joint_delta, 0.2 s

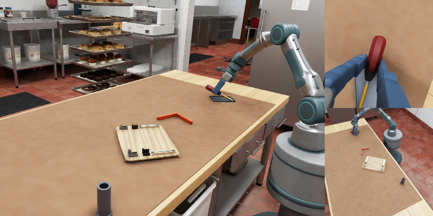R joints 32 38 89 37 40 101, 659 -280 52, 45 18 -87, 35 -94 -1, 30. Torso joints 6. Base. Camera -102 1409 609, 53 -77 -36, -81 -59 7

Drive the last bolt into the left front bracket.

R503496507505499492470
